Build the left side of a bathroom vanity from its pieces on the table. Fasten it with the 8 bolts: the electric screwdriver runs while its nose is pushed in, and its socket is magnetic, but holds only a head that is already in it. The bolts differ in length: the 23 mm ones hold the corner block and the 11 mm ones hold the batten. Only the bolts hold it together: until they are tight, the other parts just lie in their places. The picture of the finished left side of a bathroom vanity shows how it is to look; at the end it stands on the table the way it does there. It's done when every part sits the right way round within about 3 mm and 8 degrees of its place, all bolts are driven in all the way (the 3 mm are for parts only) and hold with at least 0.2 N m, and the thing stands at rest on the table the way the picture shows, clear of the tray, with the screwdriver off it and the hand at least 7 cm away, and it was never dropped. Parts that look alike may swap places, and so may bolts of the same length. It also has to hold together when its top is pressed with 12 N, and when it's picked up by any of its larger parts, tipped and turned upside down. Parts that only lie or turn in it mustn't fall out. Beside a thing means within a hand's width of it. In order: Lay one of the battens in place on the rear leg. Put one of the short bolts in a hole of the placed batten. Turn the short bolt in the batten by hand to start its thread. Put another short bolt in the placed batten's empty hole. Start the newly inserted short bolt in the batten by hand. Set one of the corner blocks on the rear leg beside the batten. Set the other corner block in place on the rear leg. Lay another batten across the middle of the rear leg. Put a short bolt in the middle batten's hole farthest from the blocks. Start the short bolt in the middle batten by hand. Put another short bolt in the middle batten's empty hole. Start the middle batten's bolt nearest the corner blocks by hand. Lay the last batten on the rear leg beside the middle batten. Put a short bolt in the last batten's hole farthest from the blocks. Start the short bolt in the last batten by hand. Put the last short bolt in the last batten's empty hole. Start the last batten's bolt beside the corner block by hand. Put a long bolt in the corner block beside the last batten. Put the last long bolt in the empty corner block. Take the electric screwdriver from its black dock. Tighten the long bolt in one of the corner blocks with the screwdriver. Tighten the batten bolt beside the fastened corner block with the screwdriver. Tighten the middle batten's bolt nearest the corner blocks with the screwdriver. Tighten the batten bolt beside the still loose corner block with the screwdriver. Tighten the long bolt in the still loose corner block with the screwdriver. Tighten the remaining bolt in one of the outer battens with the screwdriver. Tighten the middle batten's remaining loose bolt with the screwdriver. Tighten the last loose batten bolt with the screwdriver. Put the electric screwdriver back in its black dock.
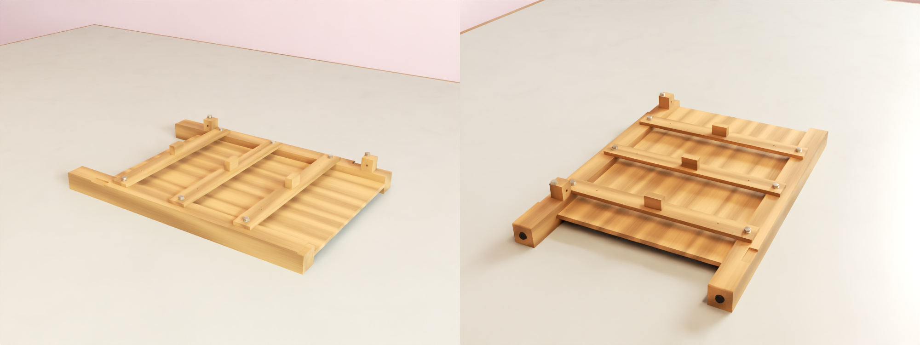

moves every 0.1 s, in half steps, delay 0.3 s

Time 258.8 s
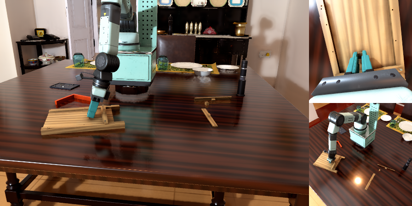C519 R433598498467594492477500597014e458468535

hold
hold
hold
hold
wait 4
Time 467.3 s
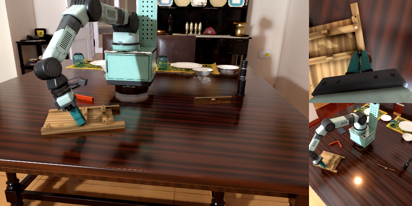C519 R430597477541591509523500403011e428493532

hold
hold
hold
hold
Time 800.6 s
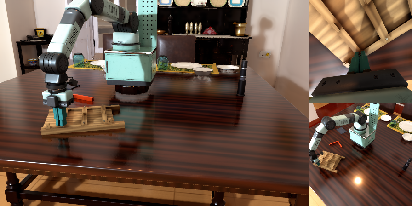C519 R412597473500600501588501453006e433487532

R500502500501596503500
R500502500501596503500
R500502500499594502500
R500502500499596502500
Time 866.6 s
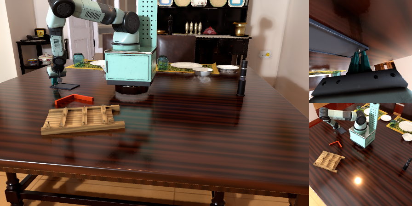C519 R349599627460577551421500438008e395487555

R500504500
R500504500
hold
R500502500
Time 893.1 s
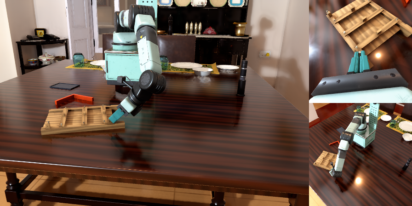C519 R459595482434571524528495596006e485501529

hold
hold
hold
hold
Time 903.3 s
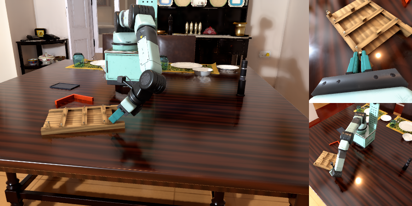C519 R460593482433571524528495596011e485500530

R572444543478522493500
R576452551478524493500
R580460556480524494500
R586464558483524493540
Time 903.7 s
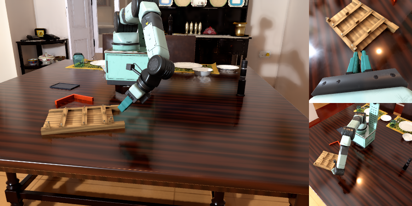C519 R474580489440577522541506591011e490484534

R587470553486522493540
R590472553486520493540
R586474555487518494540
R585474559489518495530
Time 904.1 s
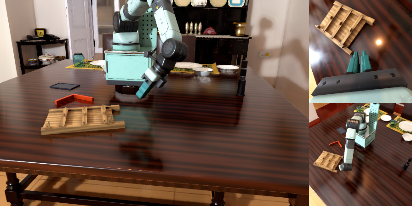C519 R489574499447582521554514583013e497471543

R586478562490520493500
R589480562490520493500
R591482561492518494500
R592484557492516494500
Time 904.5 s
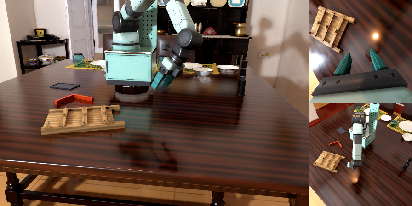C519 R508568512454586520566518573058e503463551

R589484557492518494500
R586484558493518493500
R586484558493516493500
R588484559493516493500
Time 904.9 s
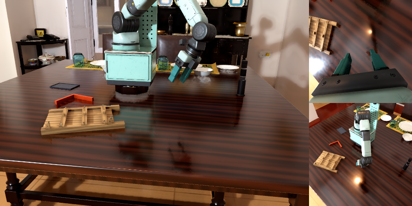C519 R527564525460590520576520562058e510459560

R587486561494518494500
R587492561494518494500
R586496558494516494500
R590498556494516494500
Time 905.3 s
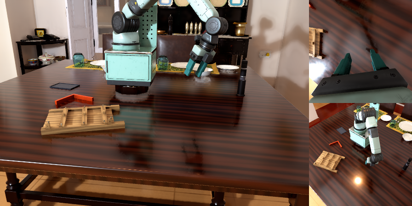C519 R548561539468593520585519549058e516457567

R590496556494518494500
R590494560494518494500
R591494561496518492500
R589498557496520492500
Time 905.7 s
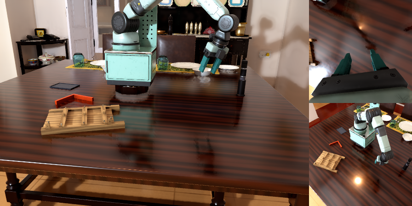C519 R567560552474595519591517537058e523459574

R588500556496520492500
R588504559496520492500
R588508556497520491500
R591512558497522491500
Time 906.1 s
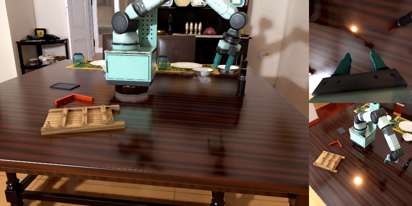C519 R584560564481596519596514525058e530463581

R592516557497524491500
R589520554499526490500
R586528558501528488500
R578536559501528488500
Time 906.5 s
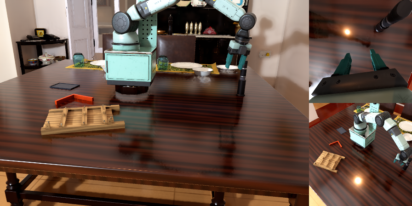C519 R603562576490598519599508509058e538472588

R557542562499520490500
R533542563500512493500
R515530556
R508516546
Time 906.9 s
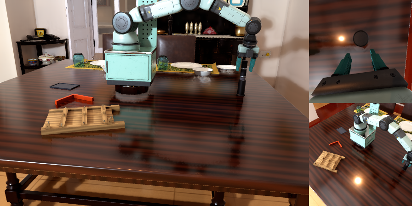C519 R619569589501598520599501490058e544483595

R503506531500500500500
hold
hold
R500500500500500500460
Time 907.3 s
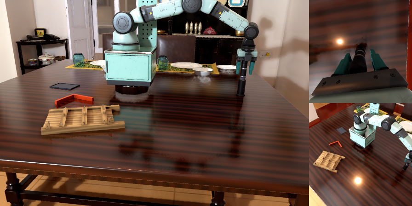C519 R622574599503598520599500487058e546484600

R500500500500500500460
R500500500500500500460
R500500500500500500460
R500500500500500500490
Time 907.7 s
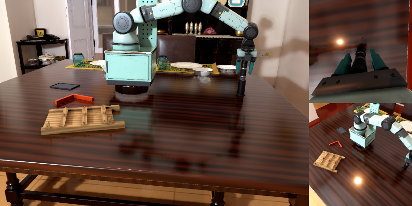C519 R622573600503598520599500487037e546484600

R502500501500500500490
R502500501500500500490
hold
hold
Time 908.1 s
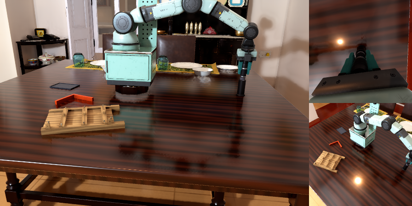C519 R622573599502598520599500487034e546484600

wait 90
R502496501
R503474499
R503446499
R499416497
R497400498
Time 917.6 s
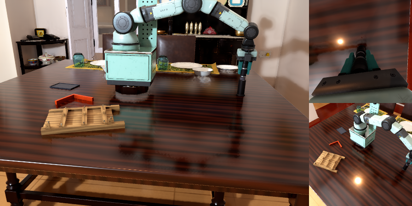C519 R622572600502598520599500487034e546483601

R496396495
R489404491502498501500
R475420469506498502500
R460438444508498503500
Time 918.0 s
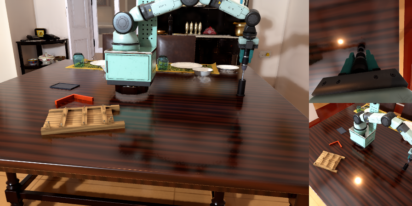C519 R621552599503598520599500487034e542473601

R445454427508498506500
R437466424508498506500
R432474421507500504500
R431478420505500503500
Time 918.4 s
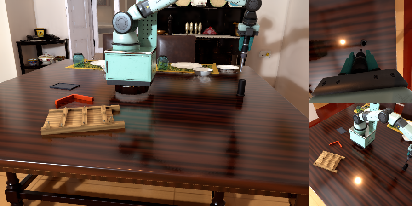C519 R613538589500597525599503489034e536464594

R427480422505498503500
R427482429505498503500
R424486427
R424490427503500502500
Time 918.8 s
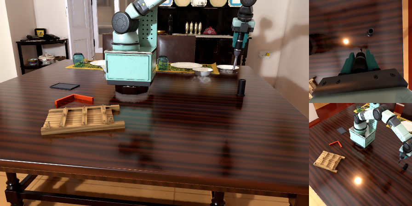C519 R599534572498596529599506490034e527456585

R418492428
R416492432503498502500
R417492437
R417492437
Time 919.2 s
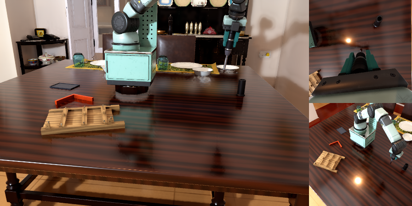C519 R580531555496595532599507490034e518450578

R417494437
R416496439502498501500
R419496441e469490482
R419496441
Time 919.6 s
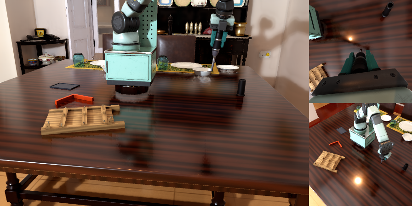C519 R562530541496594533599508491034e508446573

R419496441
R411498438
R414504442
R410506440
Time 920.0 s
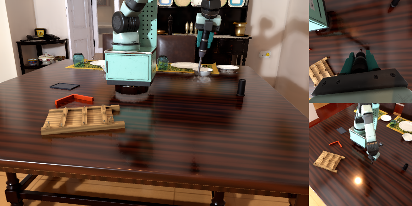C519 R546530529495594533599508492034e501444568

R410508440
R412510441498498499500
R412510444
R414510449497500501500
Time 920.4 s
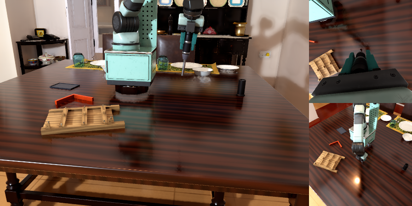C519 R528531517495594533599508492034e493444562

R411514450497500501500
R406518449
R407520452497500498500
R407518455
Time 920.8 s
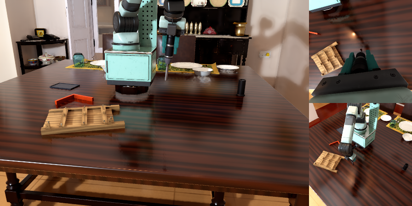C519 R508534505495595532599507492034e486445557

R407520455496498499500
R407522455494498498500
R408526458495500497500
R410532459495500497500
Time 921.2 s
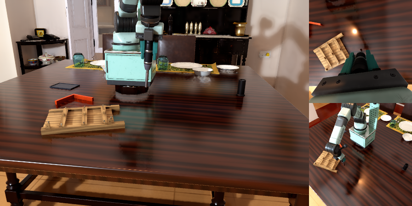C519 R489538495496595530600506493034e477449550

R414538464492500497500
R417542469491500496500
R436548477491500496500
R455554482492500497500
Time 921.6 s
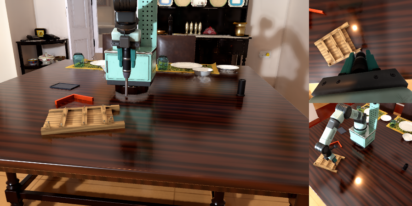C519 R469546486499597525600503493034e468454544

R473550489
R488538497
R496522499
hold
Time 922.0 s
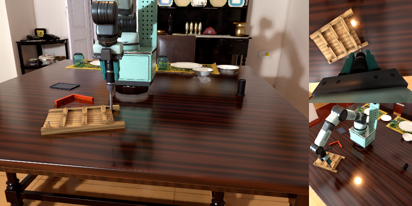C519 R458556482501598521600500493034e462459540

hold
hold
hold
hold
hold
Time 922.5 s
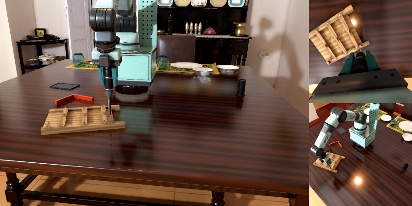C519 R458559481501598521600501493034e462460539

hold
R500500500
R500504500
R500506500
R500504500
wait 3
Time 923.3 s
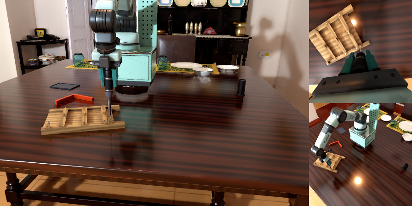C519 R458561481501598521600501493034e462461539

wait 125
R502502504
R502504508
R503504509
R502504508
R503504509
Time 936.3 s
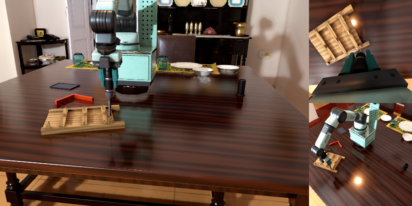C519 R458561482501598521600501493034e462461539

R502504508
R502504504
hold
R500502500
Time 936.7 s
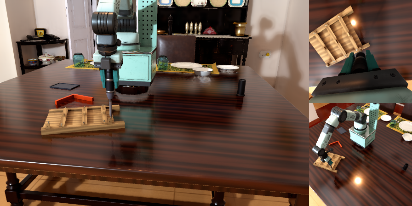C519 R458563484501598521600501493034e462460540

hold
R500500500
R500500500
R500502500
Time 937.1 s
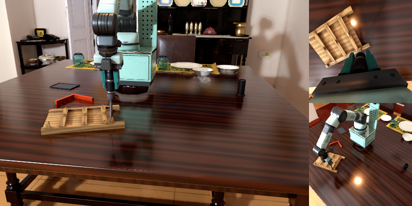C519 R459563484501598521600501493034e462460540

hold
R498502499
hold
hold
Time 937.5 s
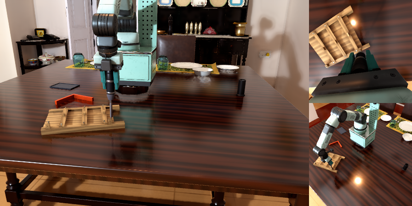C519 R459564484501598521600501493034e462460540

R498500499
hold
hold
hold
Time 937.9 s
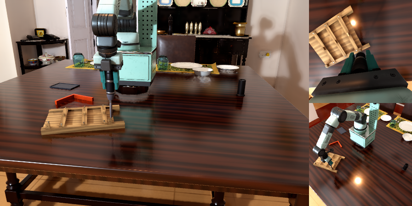C519 R458564484501598521600500493034e462460539

hold
hold
hold
Re487498501
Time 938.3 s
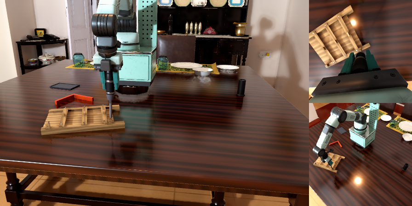C519 R458564484501598521600500493034e462460539

hold
hold
hold
hold
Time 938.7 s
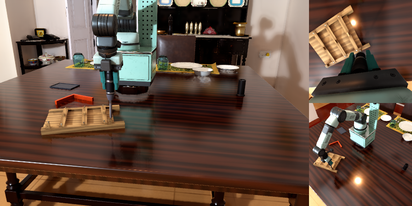C519 R458564484501598521600501493034e460460539

hold
hold
hold
hold
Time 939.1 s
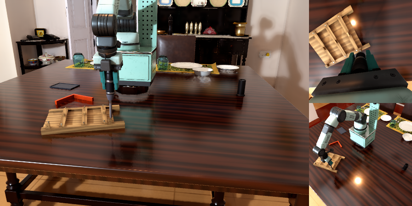C519 R458564484501598521600500493034e460460539

hold
hold
hold
hold
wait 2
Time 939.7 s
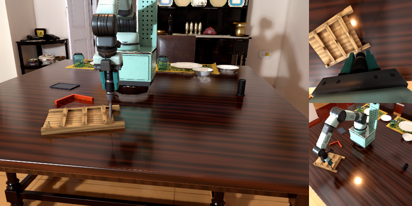C519 R458564484501598521600500493034e460460539

hold
hold
hold
hold
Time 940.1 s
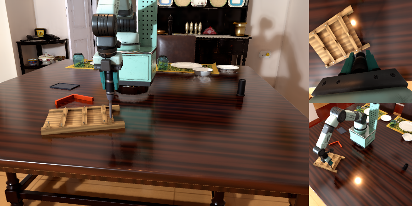C519 R458564484501598521600500493034e460460539

hold
hold
hold
hold
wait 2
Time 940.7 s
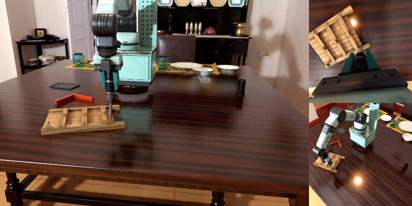C519 R458564484501598521600500493034e460460539

hold
hold
hold
hold
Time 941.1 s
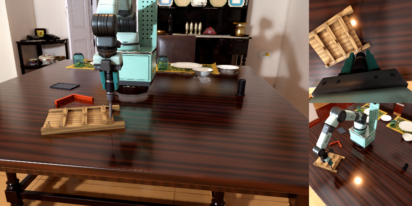C519 R458564484501598521600500493034e460460539

hold
hold
hold
hold
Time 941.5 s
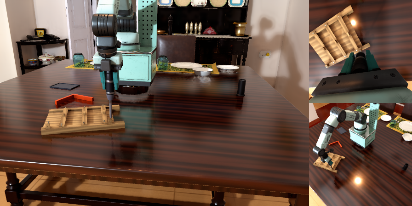C519 R458564484501598521600500493034e460460539

hold
hold
hold
hold
hold
